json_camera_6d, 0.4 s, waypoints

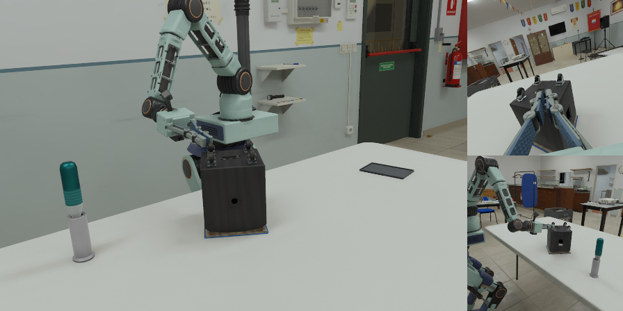R -77 -41 1046, 59 37 -72, -81 21 -55, 6. Base. Camera 1216, -5 -96 -28
{"arm": {"position": [-0.077, -0.041, 1.046], "rotation": [0.051, -0.907, -0.418, -0.806, 0.210, -0.553], "gripper": 0.006}, "base": [0.000, 0.000, 0.000]}

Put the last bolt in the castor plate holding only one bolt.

{"arm": {"position": [-0.078, -0.034, 1.050], "rotation": [-0.041, -0.954, -0.297, -0.806, 0.207, -0.554], "gripper": 0.000}, "base": [0.000, 0.000, 0.000]}
